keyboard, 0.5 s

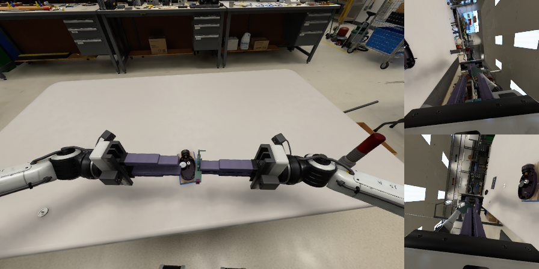R 7 320 190, -100 0 3, 0 100 0, 3. L -65 321 194, 100 -1 -3, -1 -100 0, 32. Base. Head 2 47. Camera 521, 0 73 68, 100 0 0

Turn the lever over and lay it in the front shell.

R> a18 x2
